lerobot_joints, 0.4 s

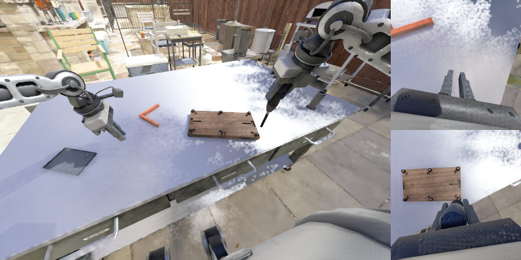R joints 75 83 -53 117 -95 97 -138, 402 -389 219, 31 -6 -95, -18 -98 0, 34. L joints 101 35 -112 85 -68 66 -42, 505 135 91, -1 -25 -97, -100 -9 4, 15. Torso joints 323. Base. Head -18 45. Camera 118 -25 438, 67 -21 -71, -30 -95 0
{"right_j1.pos": 75.2, "right_j2.pos": 82.6, "right_j3.pos": -53.4, "right_j4.pos": 117.0, "right_j5.pos": -94.9, "right_j6.pos": 97.0, "right_j7.pos": -137.7, "right_grip.pos": 31, "left_j1.pos": 101.3, "left_j2.pos": 35.1, "left_j3.pos": -111.7, "left_j4.pos": 85.0, "left_j5.pos": -67.6, "left_j6.pos": 66.0, "left_j7.pos": -42.0, "left_grip.pos": 14, "t1.pos": 322.9, "forward.pos": 0.0, "left.pos": 0.0, "turn_left.pos": 0.0, "pan.pos": -17.5, "tilt.pos": 45.0}

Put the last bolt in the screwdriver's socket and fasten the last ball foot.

{"right_j1.pos": 75.1, "right_j2.pos": 82.6, "right_j3.pos": -53.4, "right_j4.pos": 117.1, "right_j5.pos": -94.9, "right_j6.pos": 97.0, "right_j7.pos": -137.6, "right_grip.pos": 22, "left_j1.pos": 103.2, "left_j2.pos": 41.1, "left_j3.pos": -115.2, "left_j4.pos": 82.9, "left_j5.pos": -72.0, "left_j6.pos": 71.6, "left_j7.pos": -46.1, "left_grip.pos": 12, "t1.pos": 323.9, "forward.pos": 0.0, "left.pos": 0.0, "turn_left.pos": 0.0, "pan.pos": -17.5, "tilt.pos": 44.9}
